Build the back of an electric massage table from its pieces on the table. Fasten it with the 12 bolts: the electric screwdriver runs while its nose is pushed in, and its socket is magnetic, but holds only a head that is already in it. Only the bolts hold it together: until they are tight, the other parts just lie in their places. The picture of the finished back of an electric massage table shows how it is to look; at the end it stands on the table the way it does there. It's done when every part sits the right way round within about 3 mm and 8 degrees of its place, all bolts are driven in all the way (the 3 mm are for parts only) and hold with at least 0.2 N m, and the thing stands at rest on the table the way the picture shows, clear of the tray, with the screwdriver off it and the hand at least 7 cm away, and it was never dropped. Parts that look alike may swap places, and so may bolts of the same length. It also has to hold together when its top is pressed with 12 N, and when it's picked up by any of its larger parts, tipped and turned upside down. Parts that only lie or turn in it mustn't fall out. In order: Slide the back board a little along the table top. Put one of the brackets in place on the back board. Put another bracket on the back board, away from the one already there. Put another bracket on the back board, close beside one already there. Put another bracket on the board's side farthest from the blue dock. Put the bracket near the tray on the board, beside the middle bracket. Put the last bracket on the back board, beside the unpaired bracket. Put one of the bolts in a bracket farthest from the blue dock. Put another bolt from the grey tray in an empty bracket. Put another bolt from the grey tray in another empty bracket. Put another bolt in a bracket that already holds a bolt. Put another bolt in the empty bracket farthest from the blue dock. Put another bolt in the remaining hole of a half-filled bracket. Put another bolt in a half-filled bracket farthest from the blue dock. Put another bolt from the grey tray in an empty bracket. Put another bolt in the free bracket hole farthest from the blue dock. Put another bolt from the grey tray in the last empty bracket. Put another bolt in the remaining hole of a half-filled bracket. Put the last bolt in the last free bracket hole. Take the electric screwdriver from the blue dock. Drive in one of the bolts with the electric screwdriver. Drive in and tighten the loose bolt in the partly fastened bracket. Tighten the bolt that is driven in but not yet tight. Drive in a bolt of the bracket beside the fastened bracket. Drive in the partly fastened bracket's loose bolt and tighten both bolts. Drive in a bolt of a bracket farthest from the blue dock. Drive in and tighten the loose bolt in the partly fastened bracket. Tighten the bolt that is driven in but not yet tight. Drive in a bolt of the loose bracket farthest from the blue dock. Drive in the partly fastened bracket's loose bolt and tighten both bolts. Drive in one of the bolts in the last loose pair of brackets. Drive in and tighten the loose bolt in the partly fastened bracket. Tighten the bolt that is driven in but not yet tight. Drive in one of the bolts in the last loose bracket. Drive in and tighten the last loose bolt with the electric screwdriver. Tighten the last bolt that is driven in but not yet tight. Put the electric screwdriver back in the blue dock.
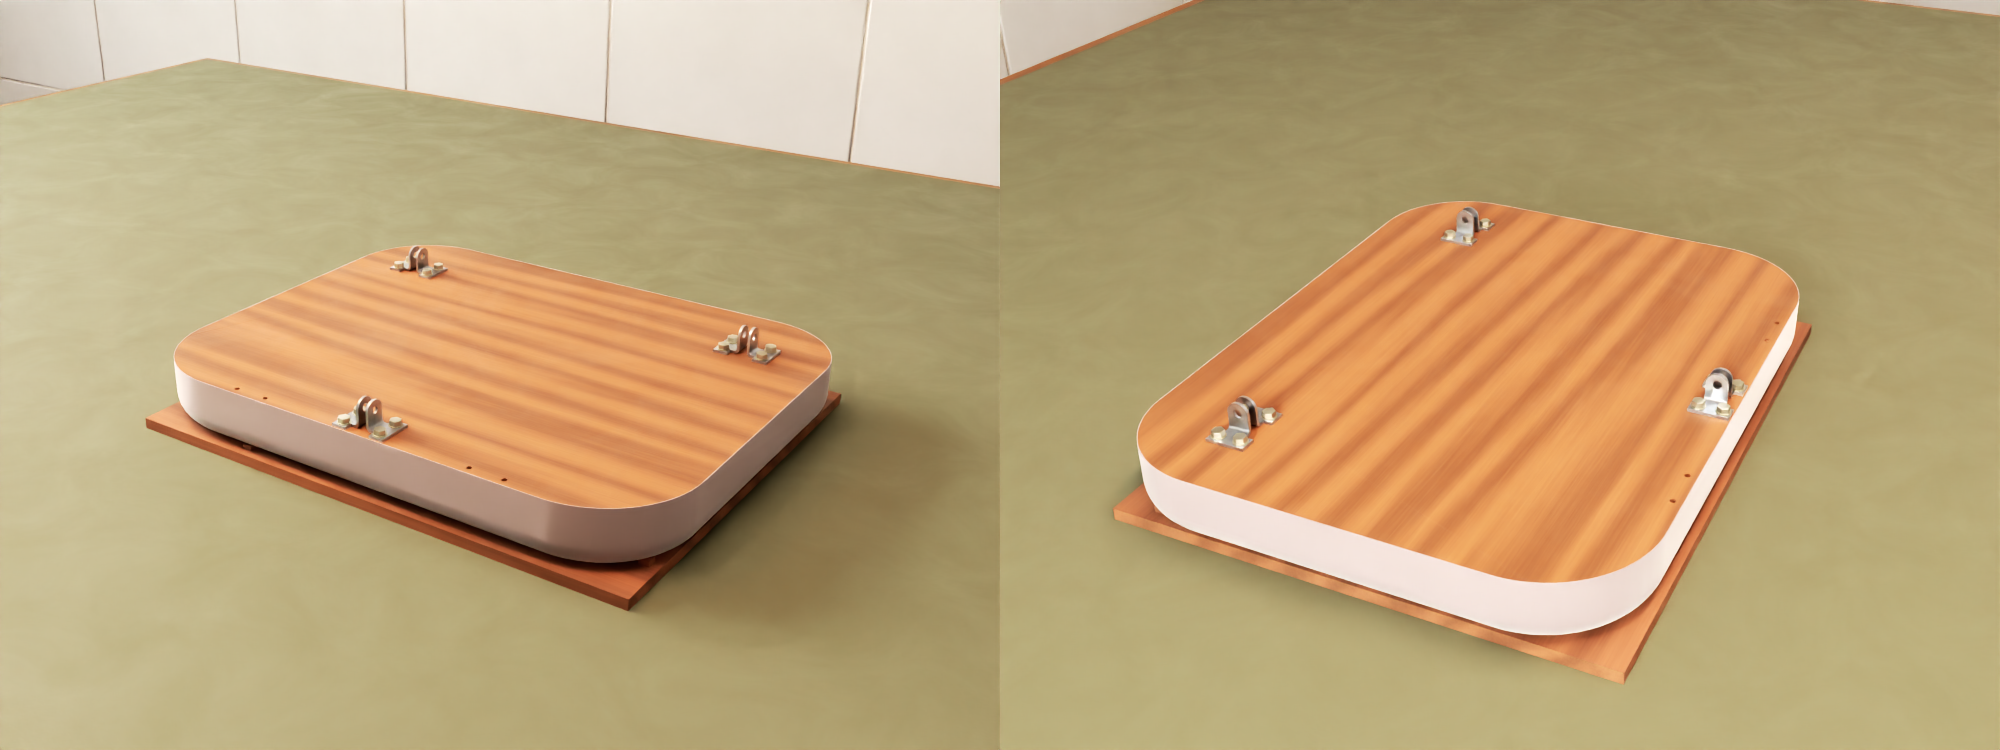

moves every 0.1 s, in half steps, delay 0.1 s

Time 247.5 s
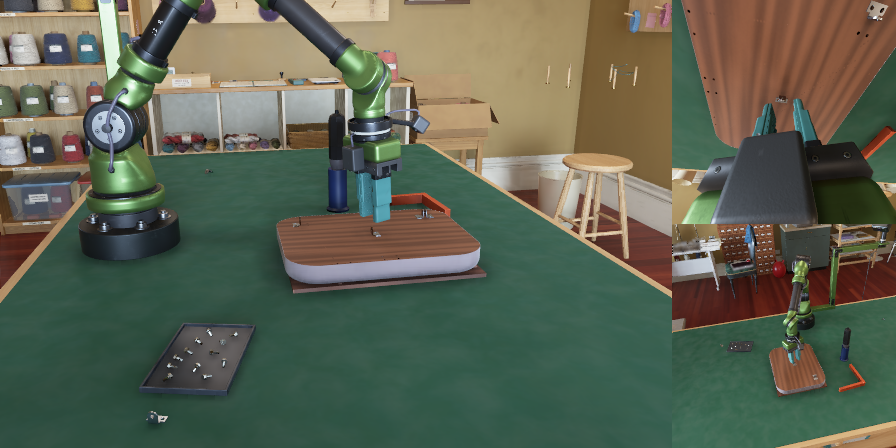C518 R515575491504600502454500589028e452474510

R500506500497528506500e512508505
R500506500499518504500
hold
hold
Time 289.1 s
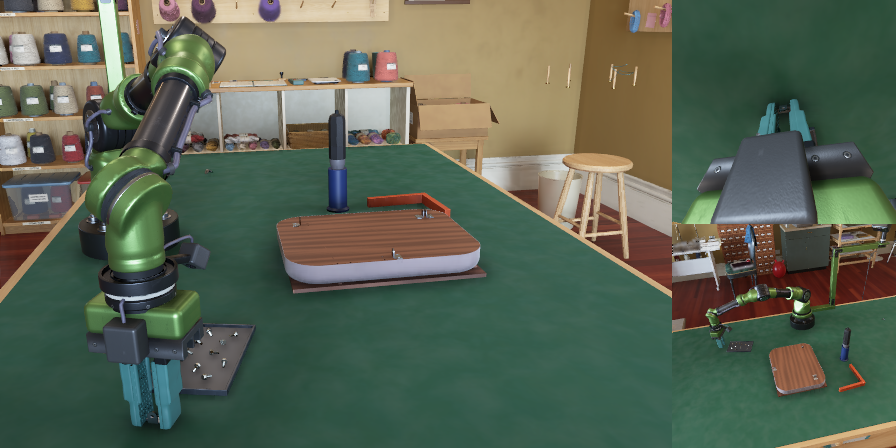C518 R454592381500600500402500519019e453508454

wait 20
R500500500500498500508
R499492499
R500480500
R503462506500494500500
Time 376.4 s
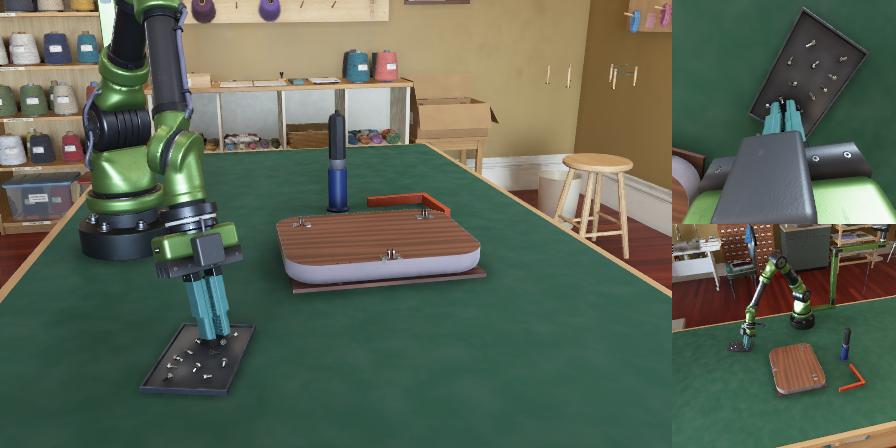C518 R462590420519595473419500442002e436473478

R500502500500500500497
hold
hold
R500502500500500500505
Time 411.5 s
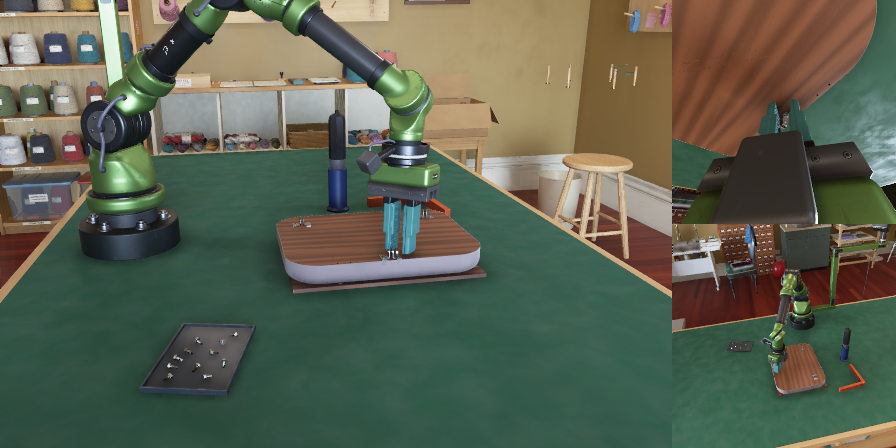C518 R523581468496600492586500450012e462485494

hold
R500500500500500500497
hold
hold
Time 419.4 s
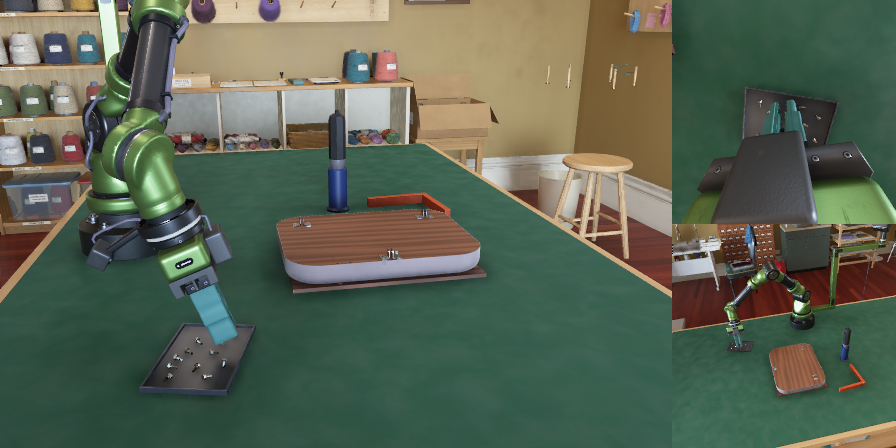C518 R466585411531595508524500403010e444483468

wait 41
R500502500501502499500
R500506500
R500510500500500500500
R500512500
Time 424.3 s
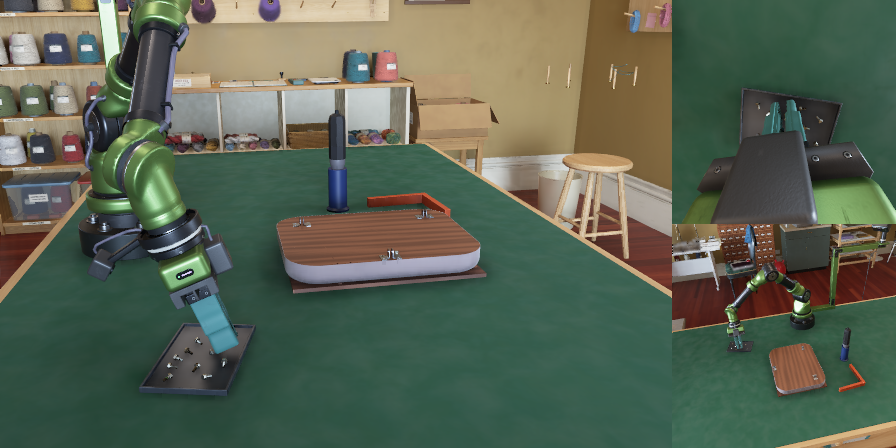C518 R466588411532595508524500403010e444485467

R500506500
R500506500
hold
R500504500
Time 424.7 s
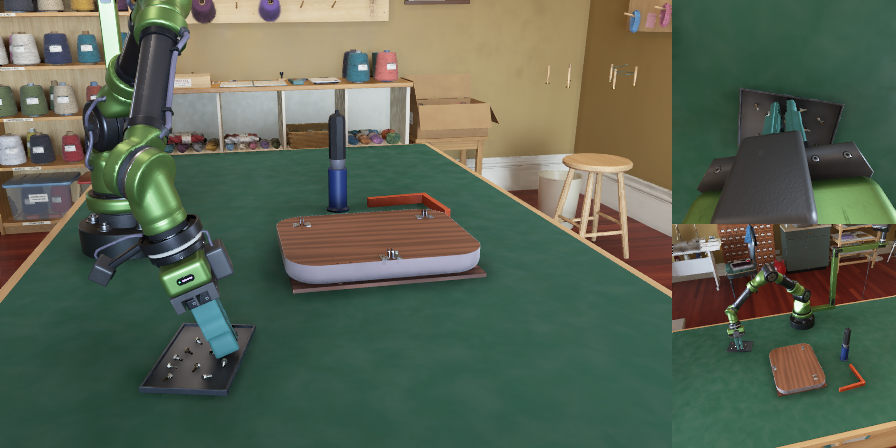C518 R466590411532595508524500403010e444485466

hold
R499502501
hold
R500500500500500500497
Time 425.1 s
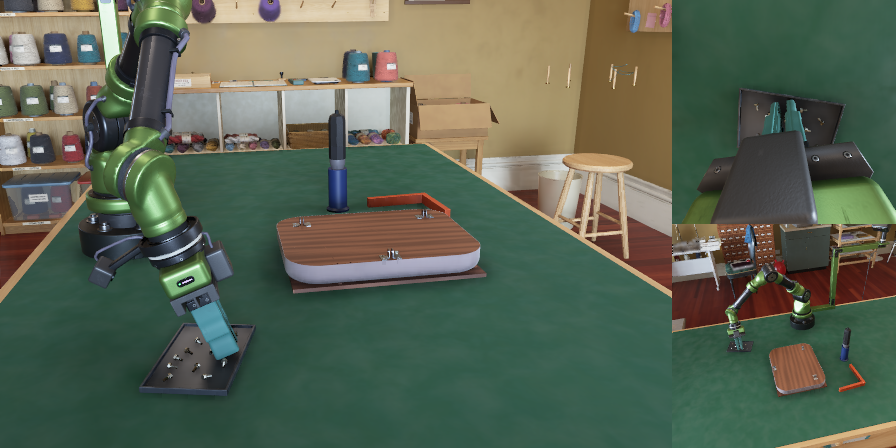C518 R466590411532595508524500403010e444485466

hold
hold
R500500500500500500505
R500500500500500500505
R500500500500500500505
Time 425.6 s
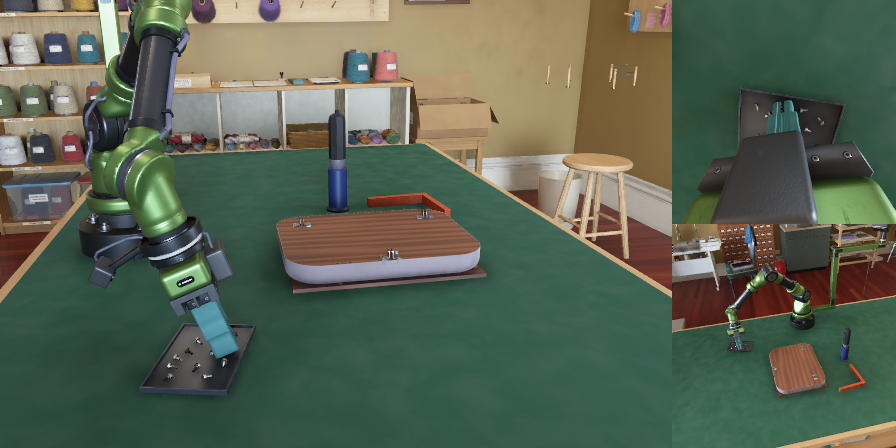C518 R466590411532595508524500403005e444485466

hold
R500500500500500500505
hold
R500500500500500500505
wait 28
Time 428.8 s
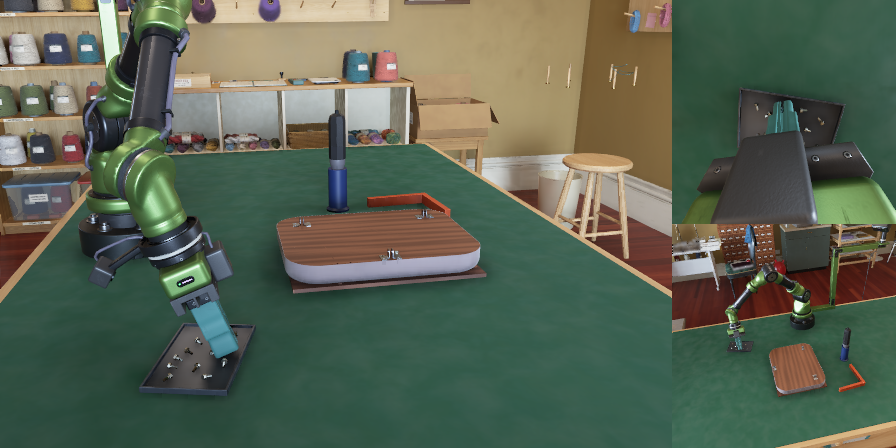C518 R466590411532595508524500403002e444485466

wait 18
R500498500
R500488500
R500476503
R500466508
R504458522
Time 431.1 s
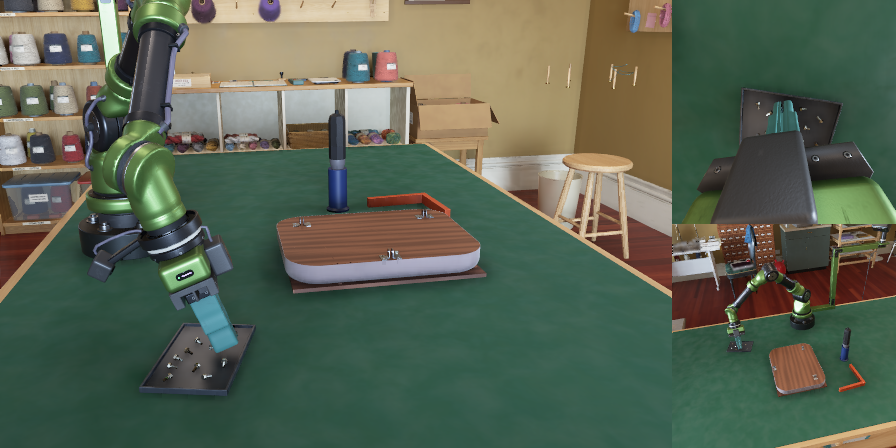C518 R466587412532595508523500403002e443483468

R518452546500498500500
R532452566500492500500
R545460576501484501500
R555466579501476501500
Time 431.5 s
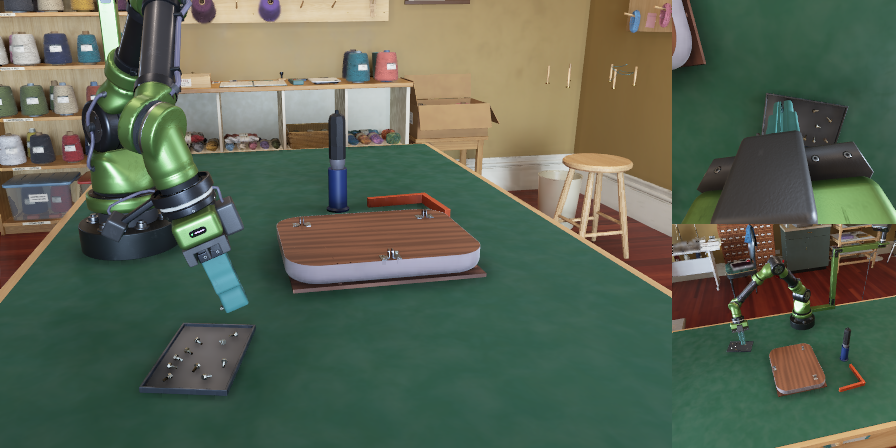C518 R471577422531595508527499404002e441474480

R561472582503472500500
R562476583501470499500e504486544
R565484583500468500500
R568488580500466500500
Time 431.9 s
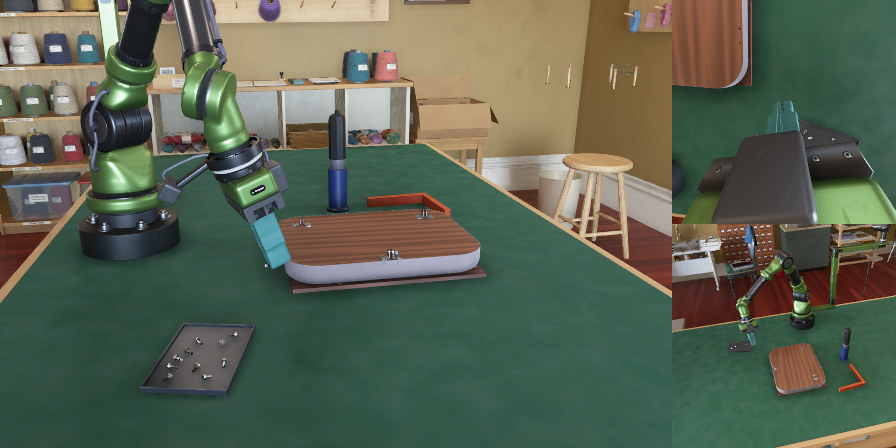C518 R484571440529595515547500412002e441471489

R571488577500464500500
R573490574500464500500
R577494570501464499500
R579500568501462499500
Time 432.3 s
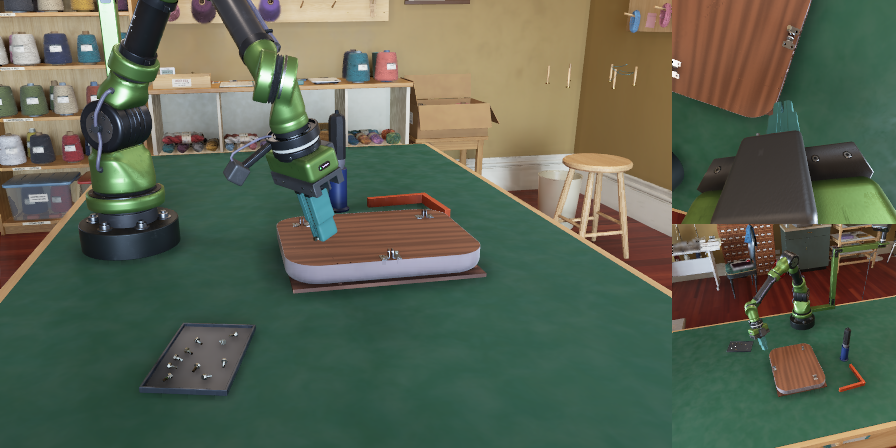C518 R497569454524595521566500425002e443471493

R580504564500462500500
R578510560500462500500
R579512555501462499500
R579514553501464499500
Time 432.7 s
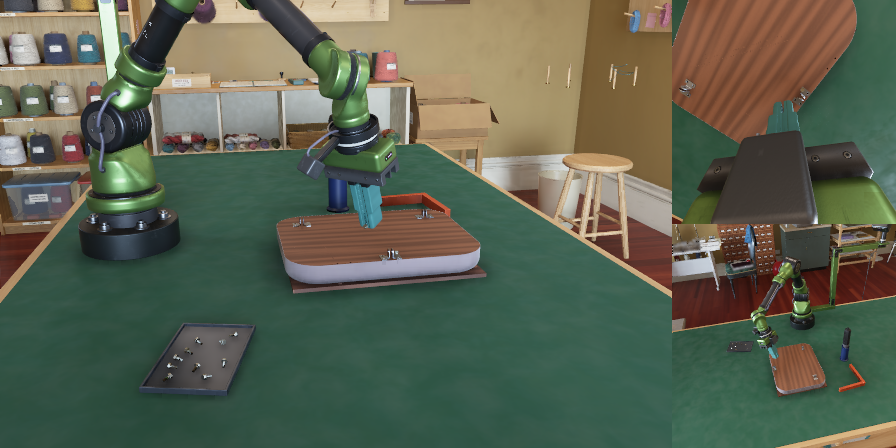C518 R516570469516595528586501449002e455478494

R574516540500468500500
R565520526499472499500
R552522517500480497500
R539524511501488499500
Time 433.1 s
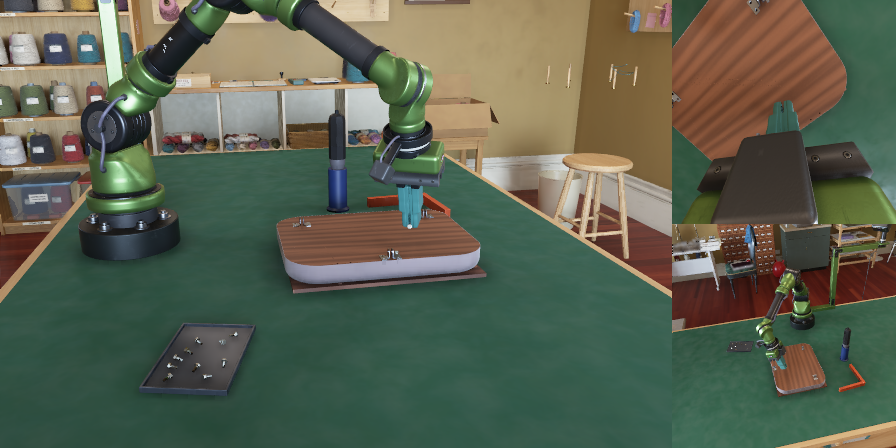C518 R532574477509595531596500471002e465488493

R526522504e524528503
R516518501
R506514500
R499514499
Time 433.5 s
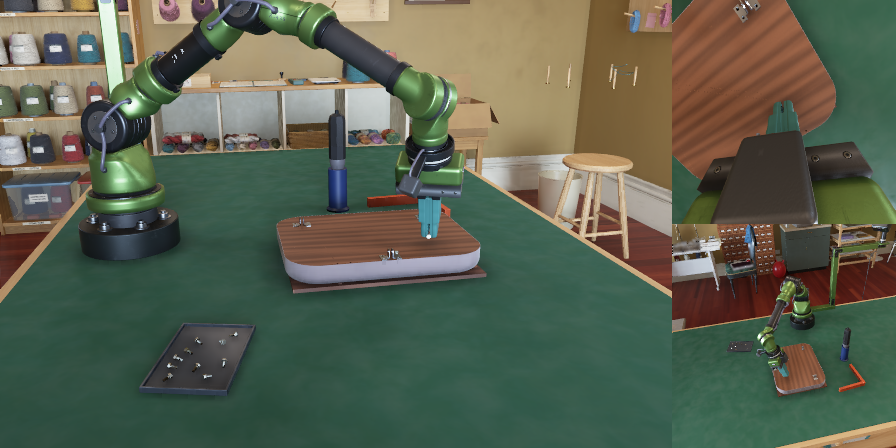C518 R537578478508594532597500474002e469493493

R499512499
R500510500
hold
hold
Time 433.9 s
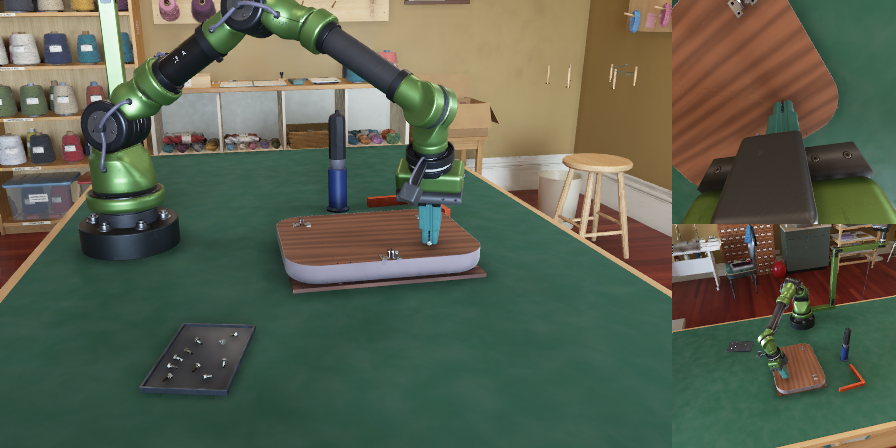C518 R536581478509594532596500474002e469494493

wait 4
R500500500500500500515
R500500500500500500512
hold
hold
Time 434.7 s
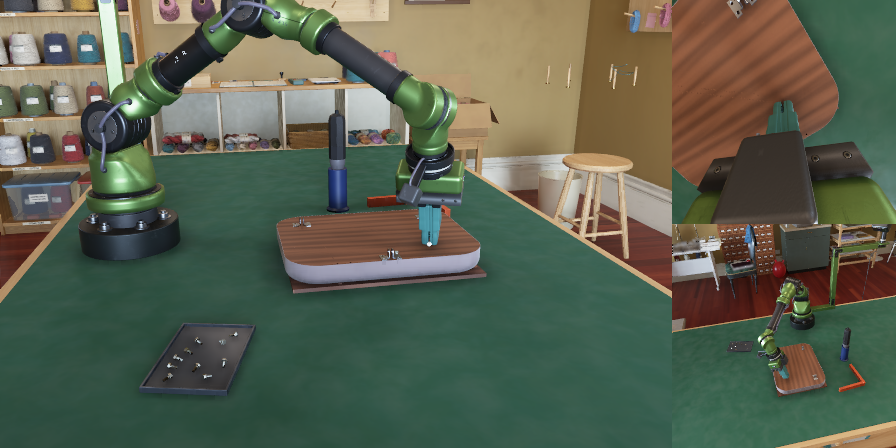C518 R536580478509594532596500474009e469494493

hold
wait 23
R499494499507500498500
R500488497517500496500
R500488494529500491500
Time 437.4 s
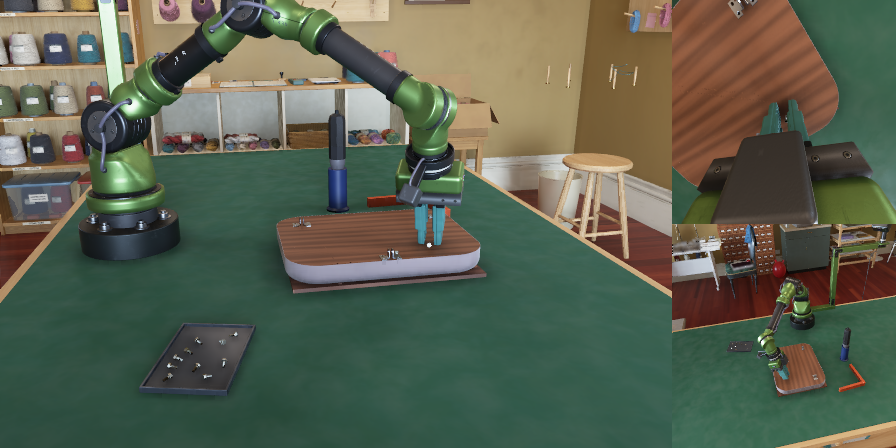C518 R536580478509593535596500473014e468494491

R500490494539500489500
R500492494549500488500
R498494496554500484500
R497498494554500484500
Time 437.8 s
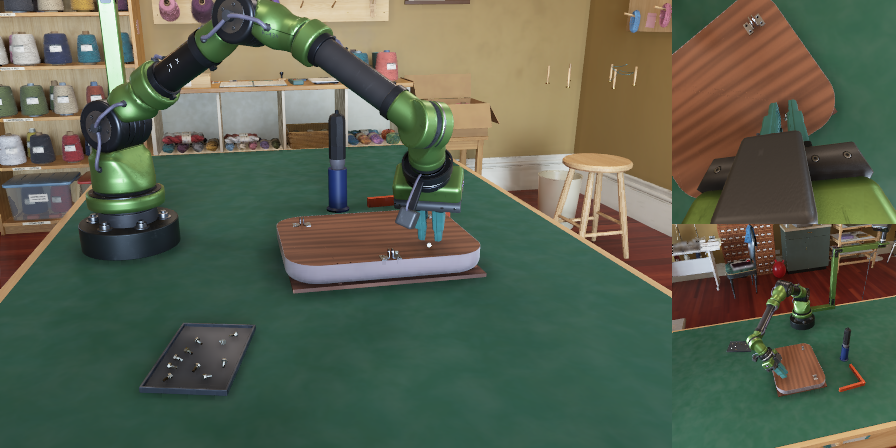C518 R536578477516577562596501474014e467501476

R498498493550500486500
R498500493542500489500
R498500493536500490500
R500502494529500491500
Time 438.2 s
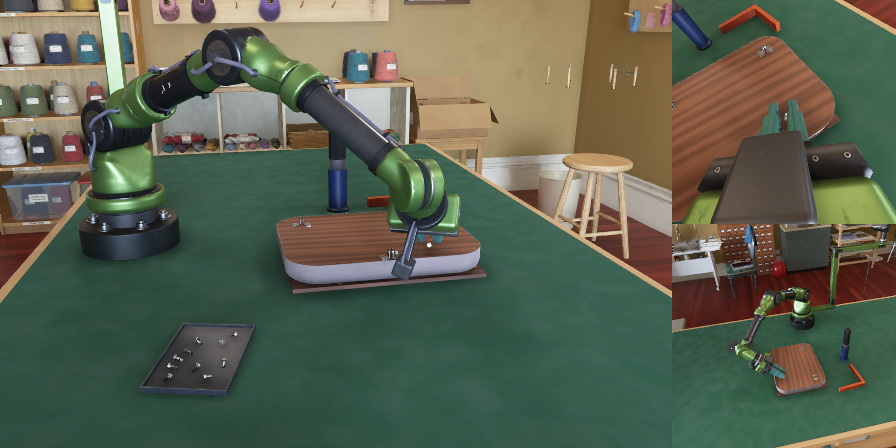C518 R536577475523550584597500474014e466513465

R498504496524500495500
R499506499514500496500
R499508501e494514486
hold
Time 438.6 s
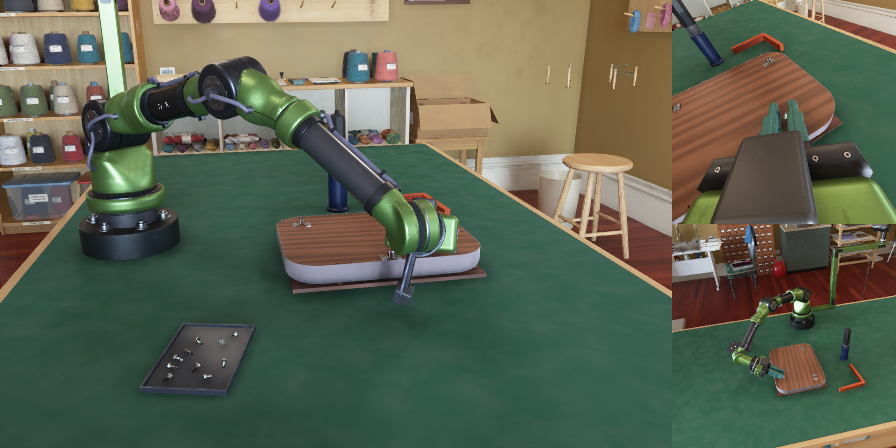C518 R536578475524536590597500474014e465520461

hold
R500500500500500500500
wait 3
R500500500500500500496
hold
hold
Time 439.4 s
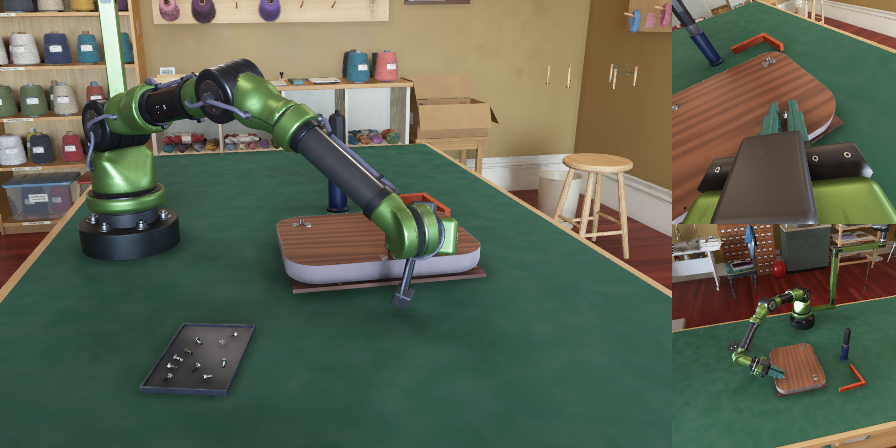C518 R535578475525536590596500474010e464520460

R500500500500500500497
hold
R500500500500500500497
hold
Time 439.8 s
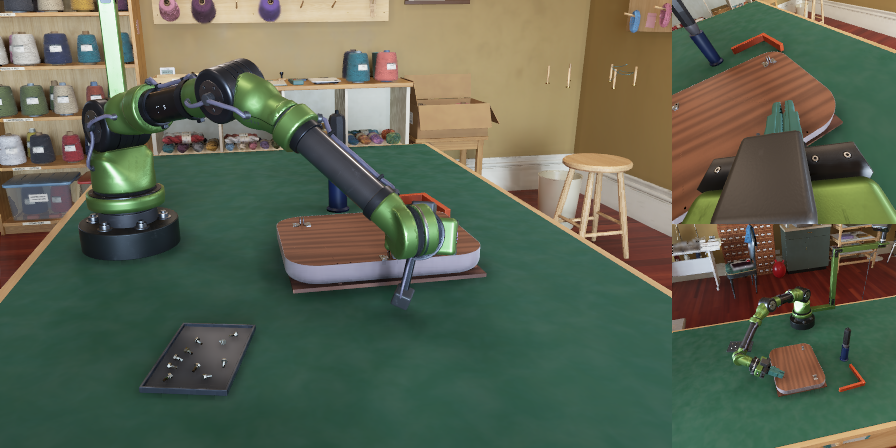C518 R535578475525536590596500474005e464520460

hold
R500500500500500500505
hold
hold
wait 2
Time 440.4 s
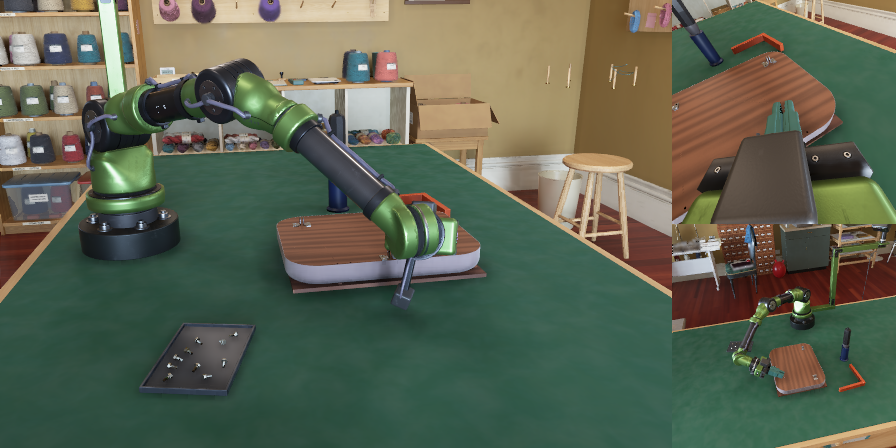C518 R535578475525536590596500474005e464520460

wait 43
R500494500
R501486501
R500474506493502502500
R499466513483504507500
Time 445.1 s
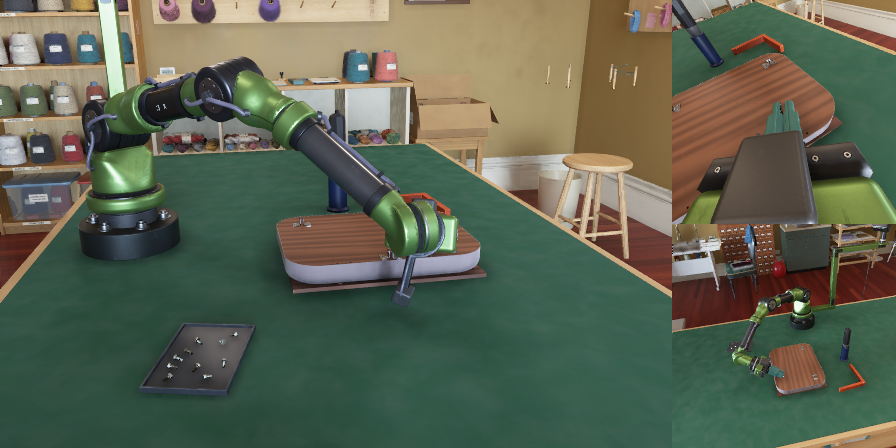C518 R536577475525536590596500474005e464516461

R506462529469506510500
R511464550454508515500
R512470567444510517500
R511478577442512520500
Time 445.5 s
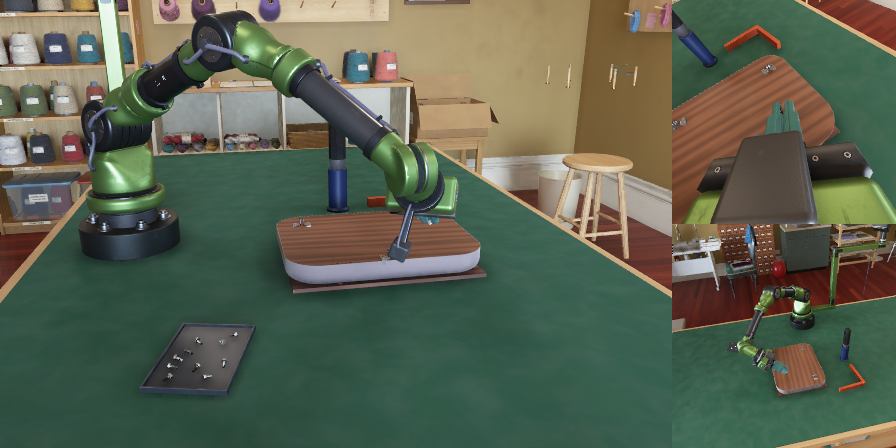C518 R537569483525561576595501468005e462495476

R511488580442512523500
R511496577442512523500
R514502574445512523500
R515506573446514524500
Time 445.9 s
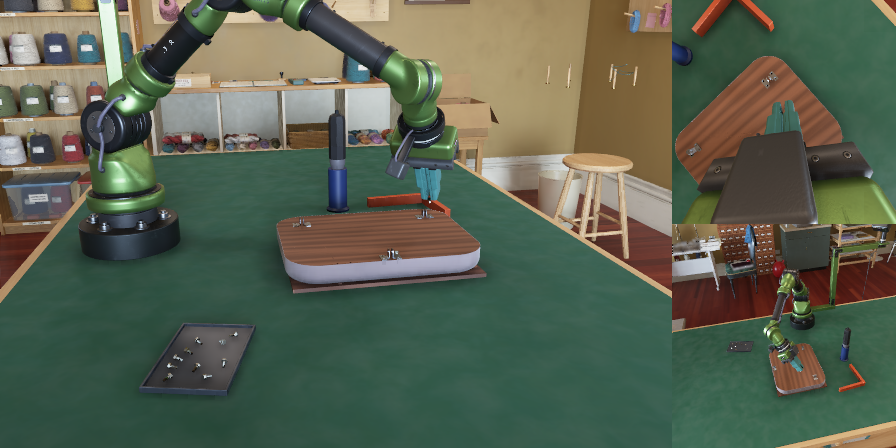C518 R539567500517590541592500460005e462483501

R513512569450512522500
R512520562456510522500
R509524546463510520500
R507526531470508516500
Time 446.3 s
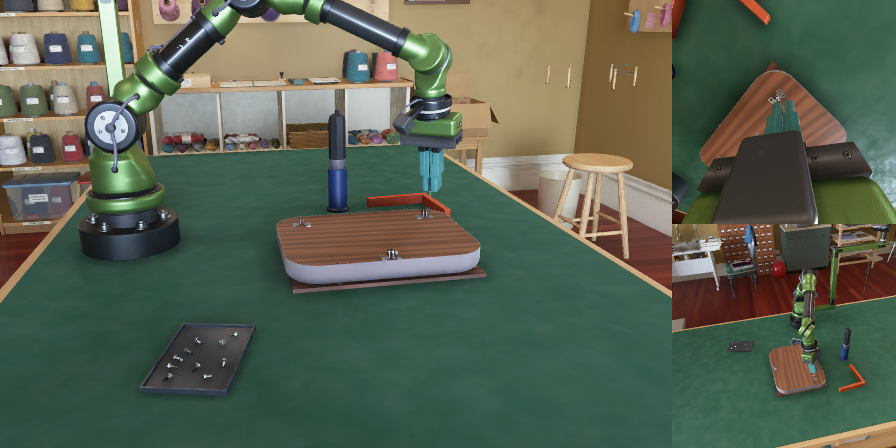C518 R542570514503600506588500453005e468490520

R504526517481504510500
R500524508489502506500
R500518503
hold
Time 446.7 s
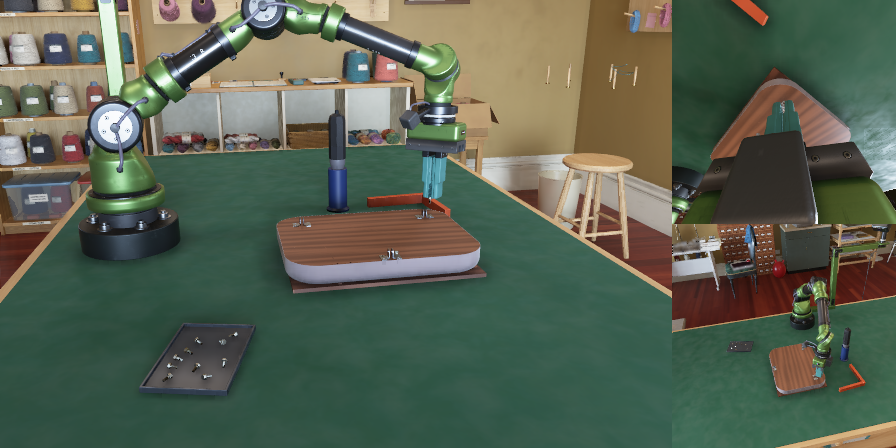C518 R543575517496600492586500450005e471496525

hold
hold
hold
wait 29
R500504500
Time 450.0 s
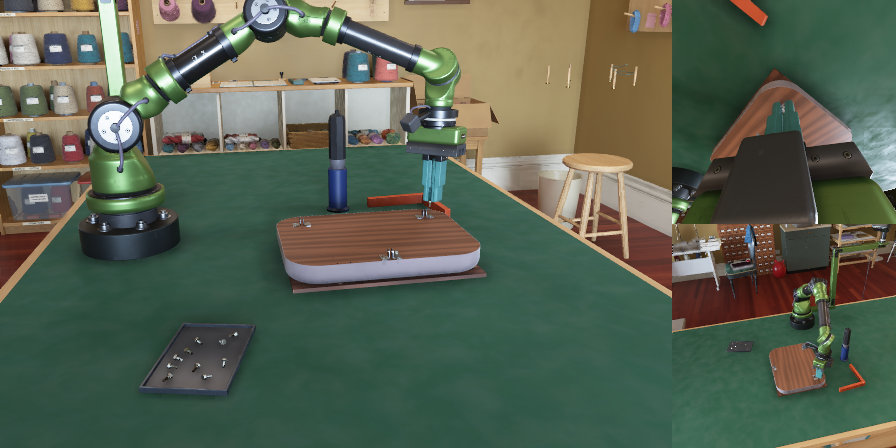C518 R543576517496600493587500450005e471496525

R500508500
R500512500
R501512501
R500510503
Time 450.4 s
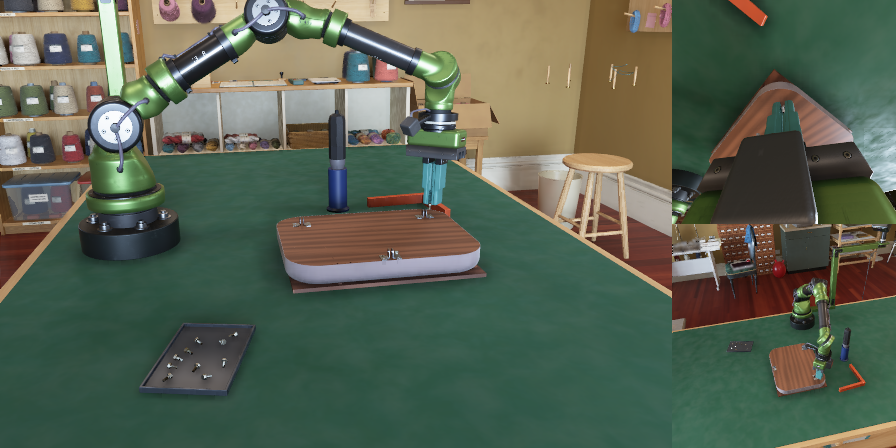C518 R543578517496600493587500450005e471497525

R499508501
R499508501
R500508500e502506507
hold
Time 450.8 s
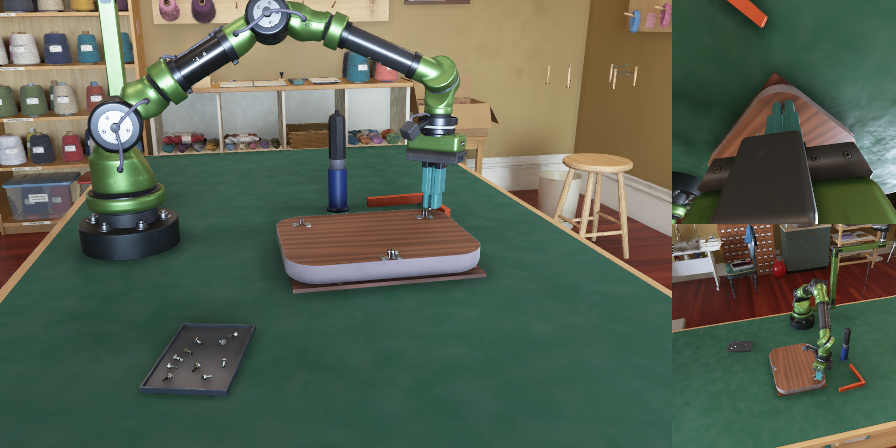C518 R543579517496600493586500450005e472497525

R500504500
hold
R497504500
R497506500
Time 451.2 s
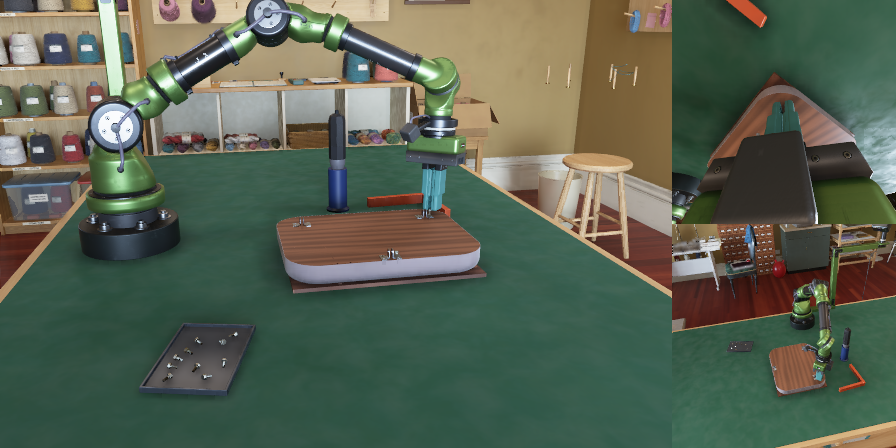C518 R543580517496600492587499450005e472497526

R499506499
hold
hold
hold
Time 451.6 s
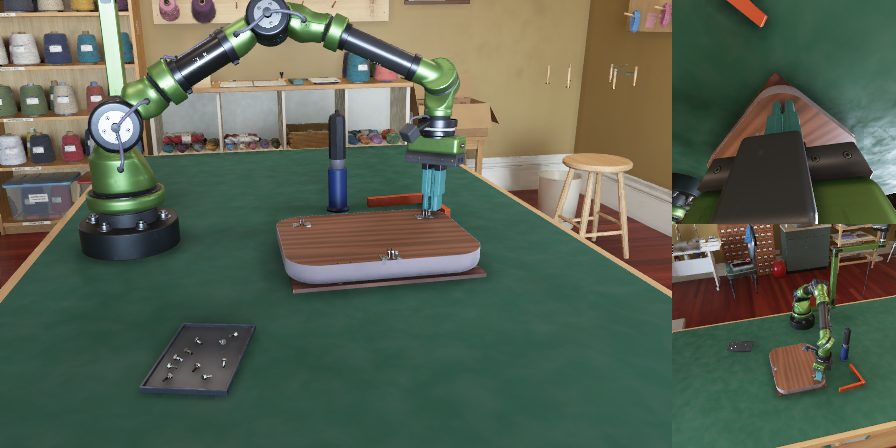C518 R543580517496600493587500450005e472497526

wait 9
R500506497
R501506499
R503506500
R501504501
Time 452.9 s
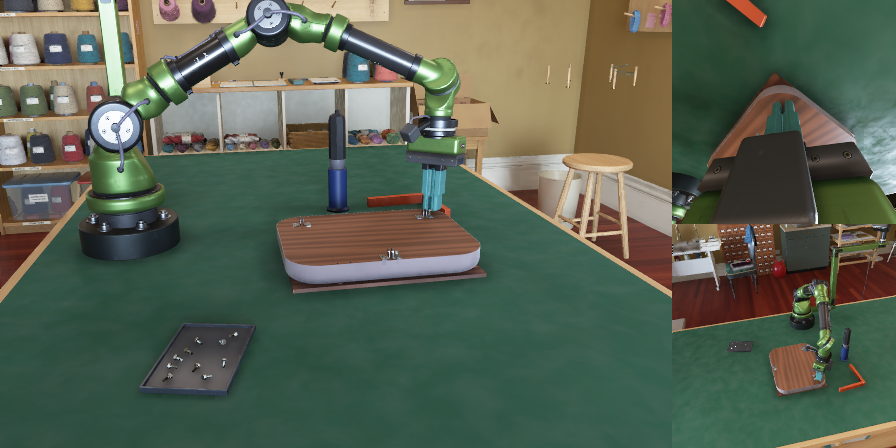C518 R543580517496600492586500450005e472498526

R500504503500500500500
R497504503
R497504500
R499504499
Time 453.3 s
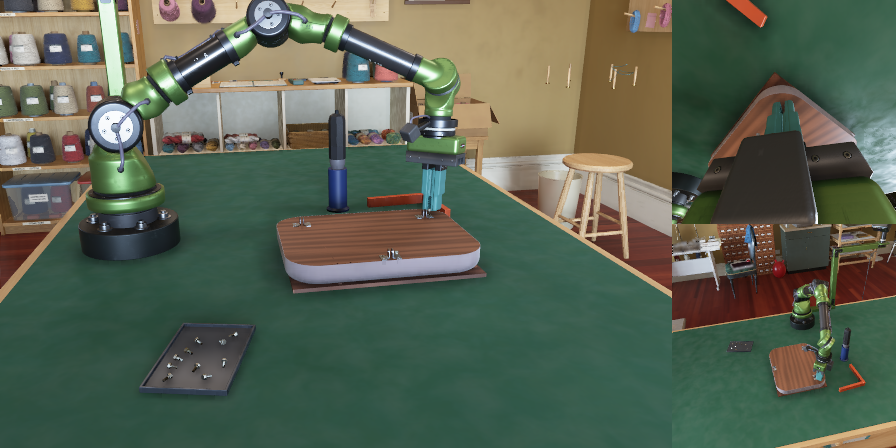C518 R543580517496600492586500450005e472498526

R504500498
hold
R503500503
R499500504
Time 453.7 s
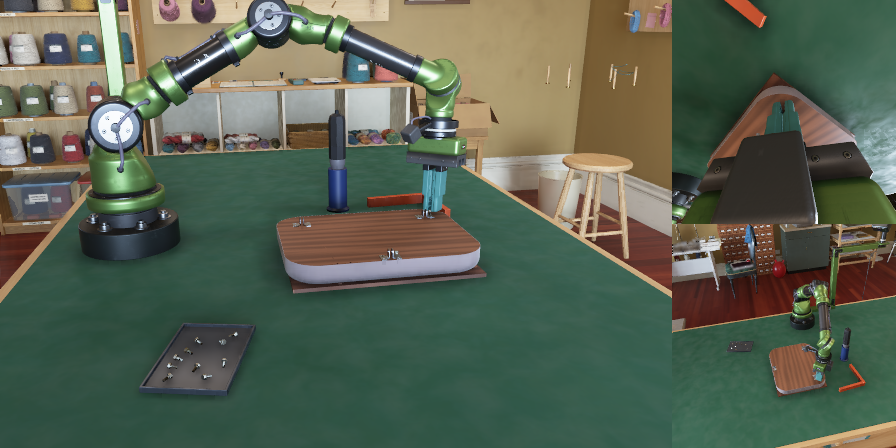C518 R543580517496600492586500450005e472498526

R496500502
hold
R500500497
hold
